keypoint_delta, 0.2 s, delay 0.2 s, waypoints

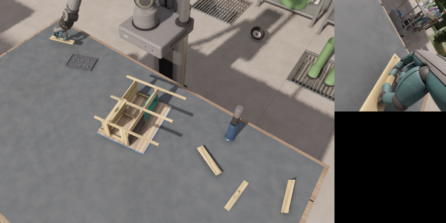R -585 1101 1308, 2 100 7, -95 0 31, 6, tips 14 27 90, 15 53 91, 6 37 53. Base. Camera 1138, 1 81 59, 100 -1 0

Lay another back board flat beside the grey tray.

R479479484511497517521500501t501505499i501495499m500500500 B499501500
